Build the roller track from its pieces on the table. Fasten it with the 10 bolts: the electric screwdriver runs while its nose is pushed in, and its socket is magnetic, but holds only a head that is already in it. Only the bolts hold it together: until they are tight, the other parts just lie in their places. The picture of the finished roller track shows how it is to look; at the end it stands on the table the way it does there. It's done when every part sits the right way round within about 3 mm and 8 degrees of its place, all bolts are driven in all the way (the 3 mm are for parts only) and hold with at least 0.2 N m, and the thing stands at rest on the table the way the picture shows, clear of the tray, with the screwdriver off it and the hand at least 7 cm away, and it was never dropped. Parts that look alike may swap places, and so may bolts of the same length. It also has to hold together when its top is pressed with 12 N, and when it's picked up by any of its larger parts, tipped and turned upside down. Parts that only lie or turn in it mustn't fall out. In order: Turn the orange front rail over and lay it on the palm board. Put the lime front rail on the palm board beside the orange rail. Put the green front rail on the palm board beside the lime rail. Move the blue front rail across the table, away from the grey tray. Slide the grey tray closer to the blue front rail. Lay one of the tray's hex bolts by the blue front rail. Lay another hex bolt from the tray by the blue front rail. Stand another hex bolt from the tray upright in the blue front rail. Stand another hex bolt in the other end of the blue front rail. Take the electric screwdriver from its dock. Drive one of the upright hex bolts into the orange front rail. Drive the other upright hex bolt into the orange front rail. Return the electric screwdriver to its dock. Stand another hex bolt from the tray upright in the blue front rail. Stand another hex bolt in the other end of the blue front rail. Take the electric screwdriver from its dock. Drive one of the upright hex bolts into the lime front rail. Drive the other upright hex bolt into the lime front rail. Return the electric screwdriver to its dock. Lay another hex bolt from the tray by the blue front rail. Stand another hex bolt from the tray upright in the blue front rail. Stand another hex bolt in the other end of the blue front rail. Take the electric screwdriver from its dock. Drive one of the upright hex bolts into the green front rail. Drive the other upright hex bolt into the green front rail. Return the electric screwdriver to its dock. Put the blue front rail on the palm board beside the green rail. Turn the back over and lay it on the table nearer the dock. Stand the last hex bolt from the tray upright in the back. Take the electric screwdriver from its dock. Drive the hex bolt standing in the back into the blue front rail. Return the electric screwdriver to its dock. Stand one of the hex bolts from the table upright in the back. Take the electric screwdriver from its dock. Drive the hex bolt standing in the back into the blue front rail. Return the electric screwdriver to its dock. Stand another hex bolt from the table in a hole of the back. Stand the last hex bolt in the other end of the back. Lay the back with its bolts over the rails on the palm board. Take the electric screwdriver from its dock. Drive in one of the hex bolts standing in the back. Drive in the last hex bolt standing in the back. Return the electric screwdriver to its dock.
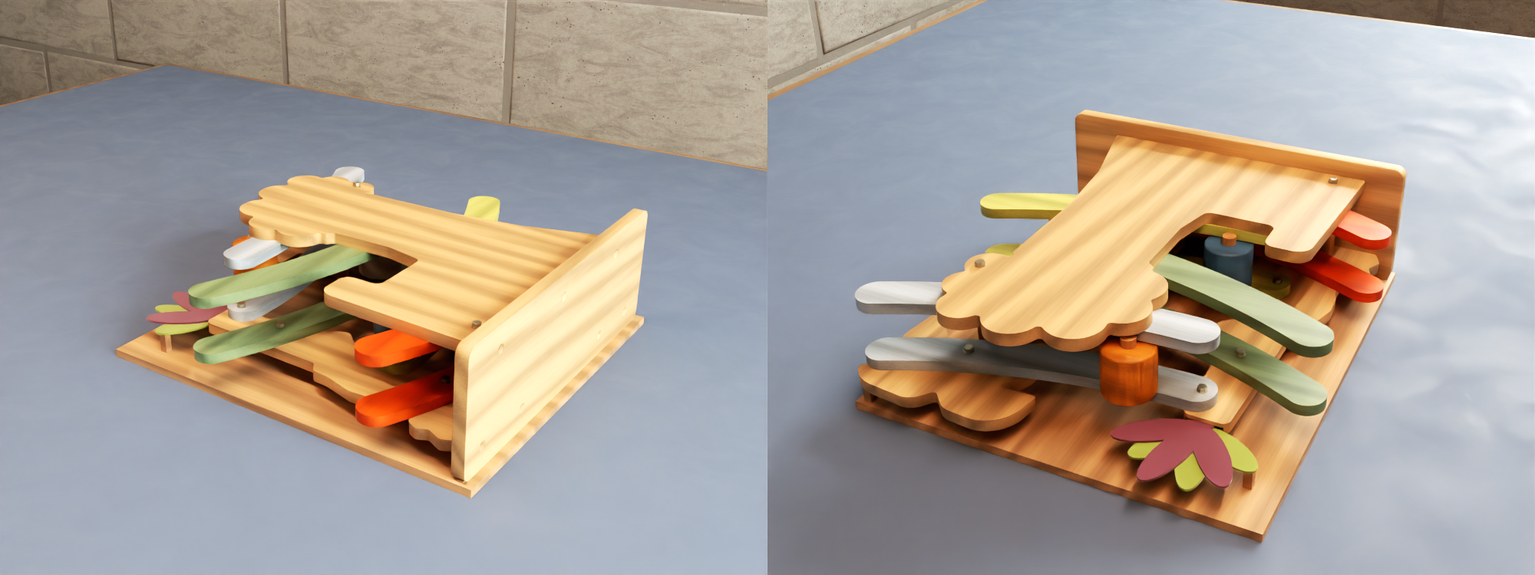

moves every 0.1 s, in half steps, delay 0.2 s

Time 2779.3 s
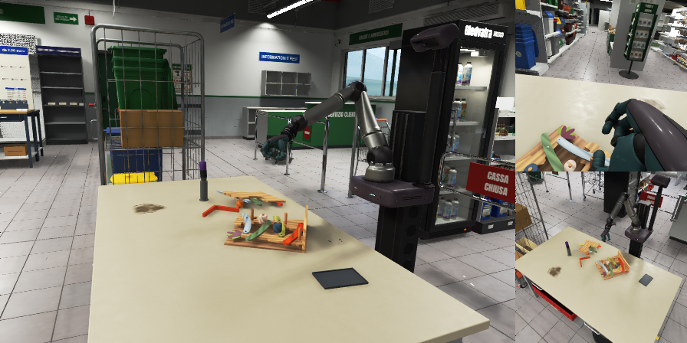C513 R522573623495587450403485483012t517528605i518566606m507544568r491540560l479540554e620495693

R601566430527470506500t501504499i501496499m500500497r499501498l500501498
R594572433526470508500t501504499m500500497r499501498l500501498
R587578433526472508500t500504499i500496499m500501498
R578582436524474507500t500503500i500497500r500501499
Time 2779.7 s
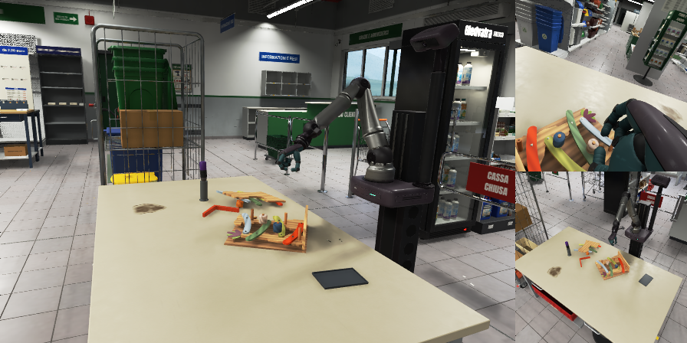C513 R537583612499593463407485466006t518532605i518562606m507544565r490541558l478541552e621491688

R574586439524474507500t500503500i500497500m500501499r500502499
R573588443523476505500t500503500i500497500
R573588447523476505500t500497502i500502502m500499505r500500504l501499504e451494403
R572586449520478506500m500499511r500498510l501498508
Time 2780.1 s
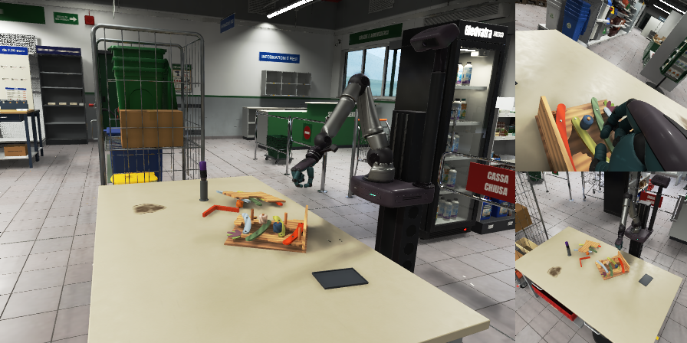C513 R552600600500598479415489448000t518536604i519558605m507545563r490542556l478542551e614487671

R570584452518480505500i499503502l501498508
R562582457517482504500
R551578462517484504500
R540568469512486503500
